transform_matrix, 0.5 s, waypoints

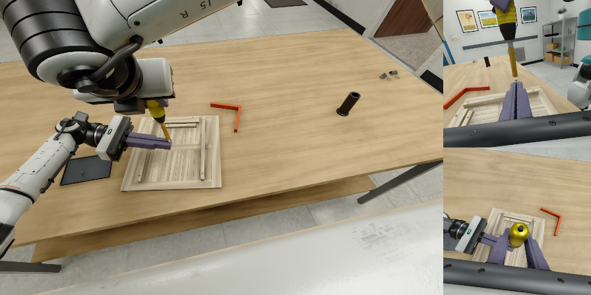R 484 65 265, 62 -5 -78, -8 -100 0, 32. L 482 76 109, -25 -96 -15, -97 26 0, 2. Base. Head -12 55. Camera 141 -15 541, 56 -12 -82, -21 -98 0
right matrix: 0.782 -0.085 0.618 0.484 -0.067 -0.996 -0.053 0.065 0.620 0.000 -0.785 0.265; gripper: 0.032
left matrix: -0.036 -0.967 -0.254 0.482 -0.147 0.256 -0.955 0.076 0.989 0.003 -0.151 0.109; gripper: 0.002
base: 0.000 0.000 0.000
head: -0.210 0.959

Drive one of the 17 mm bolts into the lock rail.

right matrix: 0.781 -0.085 0.618 0.484 -0.066 -0.996 -0.053 0.066 0.621 0.000 -0.784 0.257; gripper: 0.000
left matrix: -0.036 -0.967 -0.254 0.482 -0.147 0.257 -0.955 0.075 0.989 0.003 -0.151 0.110; gripper: 0.000
